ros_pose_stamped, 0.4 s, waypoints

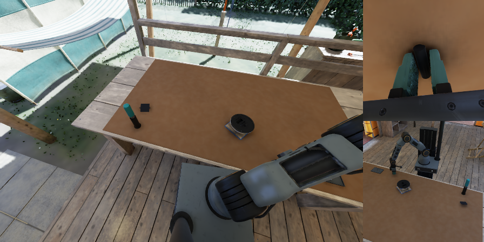R 271 -362 17, 0 0 -100, 89 46 0, 20. Base. Head 8 56. Camera 10 176 736, 55 8 -83, 14 -99 0
pose: {position: {x: 0.2713, y: -0.3620, z: 0.0169}, orientation: {x: -0.521, y: -0.854, z: 0.000, w: 0.001}}
gripper: {position: 0.0199}
base: {forward: 0.0000, left: 0.0000, turn_left: 0.000}
head: {pan: 0.137, tilt: 0.977}

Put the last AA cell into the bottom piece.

pose: {position: {x: 0.2713, y: -0.3619, z: 0.0199}, orientation: {x: -0.521, y: -0.854, z: 0.000, w: 0.001}}
gripper: {position: 0.0000}
base: {forward: 0.0003, left: 0.0000, turn_left: 0.000}
